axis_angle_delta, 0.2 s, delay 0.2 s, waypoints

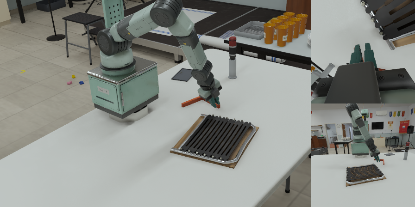R 362 205 69, -1 43 -91, -25 -88 -41, 11. Camera 1361 -1194 1006, -62 63 -47, 74 67 -8

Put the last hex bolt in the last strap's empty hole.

position: -7.4 6.7 0.0; rotation: 0.00 -0.50 0.87 18.9
